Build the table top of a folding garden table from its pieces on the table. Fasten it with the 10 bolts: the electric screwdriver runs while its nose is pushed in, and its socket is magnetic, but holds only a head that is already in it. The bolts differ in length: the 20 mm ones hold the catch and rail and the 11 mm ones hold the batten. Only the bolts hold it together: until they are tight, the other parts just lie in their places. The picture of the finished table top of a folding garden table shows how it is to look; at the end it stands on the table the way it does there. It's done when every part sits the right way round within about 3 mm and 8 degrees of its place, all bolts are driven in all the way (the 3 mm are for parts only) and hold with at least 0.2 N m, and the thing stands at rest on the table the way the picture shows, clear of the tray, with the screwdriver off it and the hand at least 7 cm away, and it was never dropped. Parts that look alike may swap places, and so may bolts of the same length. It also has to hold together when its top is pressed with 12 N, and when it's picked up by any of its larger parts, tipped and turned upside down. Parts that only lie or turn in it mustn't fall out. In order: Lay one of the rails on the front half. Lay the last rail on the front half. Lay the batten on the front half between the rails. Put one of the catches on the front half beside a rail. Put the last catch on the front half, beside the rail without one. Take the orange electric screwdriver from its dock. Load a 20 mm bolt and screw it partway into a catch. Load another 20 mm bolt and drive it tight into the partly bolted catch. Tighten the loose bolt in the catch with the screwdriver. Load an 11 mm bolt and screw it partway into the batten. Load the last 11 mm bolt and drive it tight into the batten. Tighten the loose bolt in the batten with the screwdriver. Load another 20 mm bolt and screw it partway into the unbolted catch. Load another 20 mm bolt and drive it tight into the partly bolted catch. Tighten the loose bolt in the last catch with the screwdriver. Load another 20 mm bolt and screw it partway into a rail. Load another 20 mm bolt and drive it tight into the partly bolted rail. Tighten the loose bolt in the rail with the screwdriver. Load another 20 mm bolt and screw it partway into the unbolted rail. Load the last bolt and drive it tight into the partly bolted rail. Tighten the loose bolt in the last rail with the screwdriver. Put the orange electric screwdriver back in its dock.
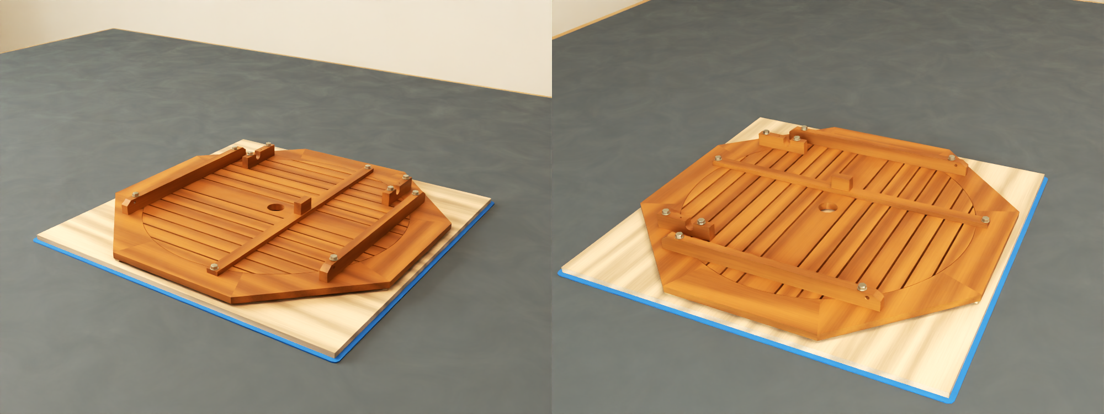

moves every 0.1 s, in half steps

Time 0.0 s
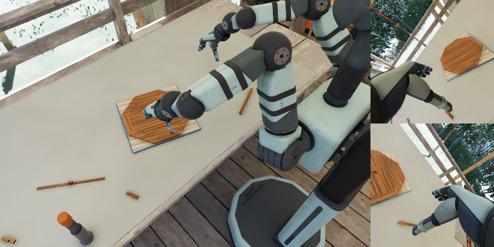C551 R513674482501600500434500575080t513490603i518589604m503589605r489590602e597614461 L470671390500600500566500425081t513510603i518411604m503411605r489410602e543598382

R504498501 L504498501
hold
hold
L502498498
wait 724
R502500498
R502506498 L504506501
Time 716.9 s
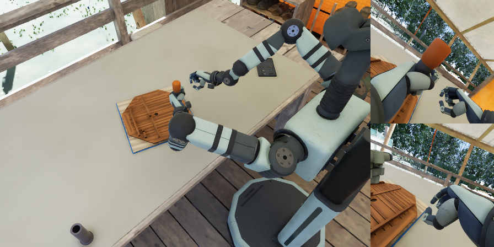C551 R496719482439579496451466580006t515526590i515552592m506537562r492534555e590644471 L486704463550497586586501450000t530445586i516469558m505470558r492473553e489657374

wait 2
L502500498
hold
L502498500
hold
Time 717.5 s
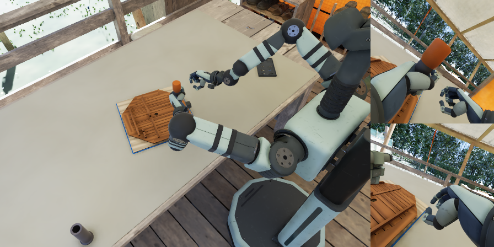C551 R496719482439579497451466580006t515526590i515552592m506537562r492534555e590644471 L487705463550497586586501450000t530445586i517469558m505470558r492473553e489657374

hold
hold
hold
hold
hold
hold
Lt498496497
hold
hold
Lm500491489
hold
hold
hold
L504498499t499496498
hold
hold
hold
hold
hold
hold
hold
hold
hold
Li501492488
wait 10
Li502492489
hold
L502500498
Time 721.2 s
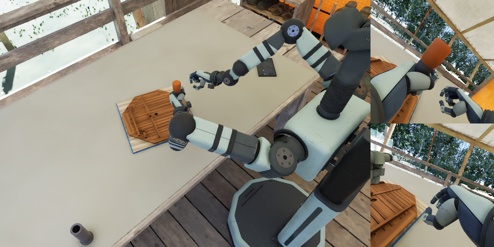C551 R496719482439579496451466580006t515526590i515552592m506537562r492534555e590644471 L487705463550497586586501450000t530445586i517469559m504470558r492473553e489657374

L502502498
L502506498502500500500
L502508500
L502506500500500498500
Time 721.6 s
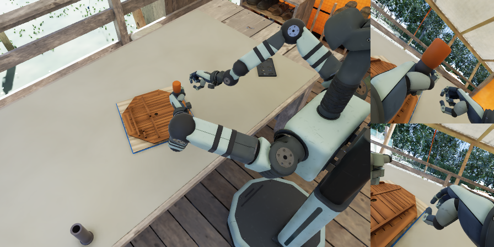C551 R496719482439579497451466580006t515526590i515552592m506537562r492534555e590644471 L487705463550497586586502450000t530445585i517469559m504470558r492473553e489659374

L502506500500500498500
hold
L502506498i502493488
L502506498
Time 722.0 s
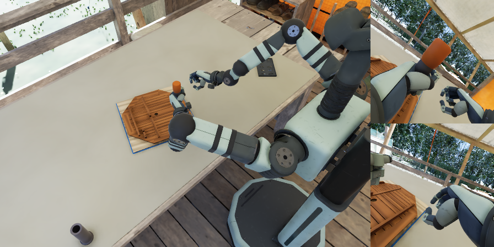C551 R496719482439579497451466580006t515526590i515552592m506537562r492534555e590645471 L487705463550497586586502450000t530445585i517469559m504470558r492473553e489659374

L502508498
hold
L502506500
Lt498497498
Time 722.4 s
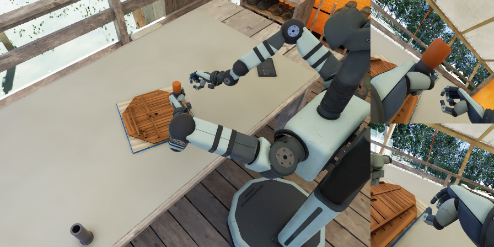C551 R496719482439579497451466580006t515526590i515552592m506537562r492534555e590645471 L487705463550497586586502450000t530445585i517469559m505470558r492473553e489659374

L502508500i501493488
Lm501491489
L502506500
hold
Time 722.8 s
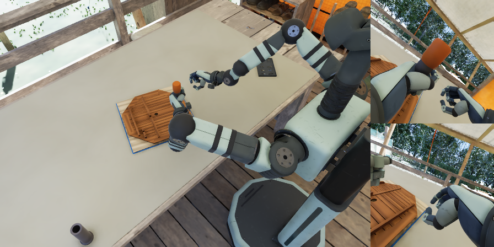C551 R496719482439579497451466580006t515526590i515552592m506537562r492534555e590645471 L487706463550497586586502450000t529445585i517469559m505470558r492473553e489659374

hold
L502508498m500491489
Lt499496498
hold
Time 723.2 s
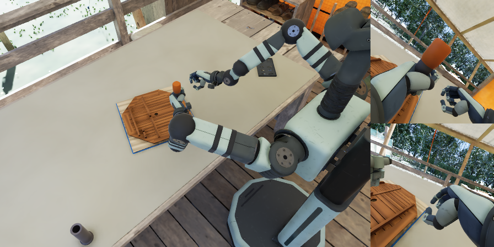C551 R496719482439579497451466580006t515526590i515552592m506537562r492534555e590645471 L487706463550497586586502450000t530445585i517469559m505470558r492473553e489659374

hold
hold
hold
hold
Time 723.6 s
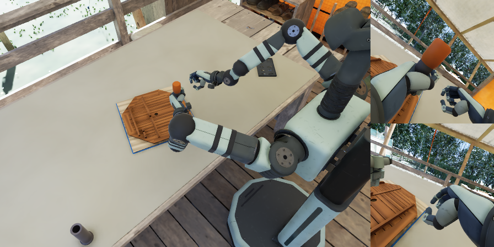C551 R496719482439579497451466580006t515526590i515552592m506537562r492534555e590645471 L487706463550497586586502450000t530445586i517469559m505470558r492473553e489659374

L502508500
hold
Lm499491489
Lr500489492
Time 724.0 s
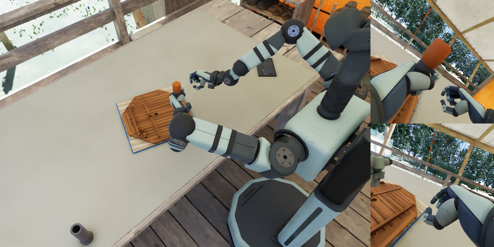C551 R496719482439579497451466580006t515526590i515552592m506537562r492534555e590645471 L486706463550497586586502450000t530445586i517469559m504470558r492473553e489659374

hold
hold
Le486530470
Le486530470
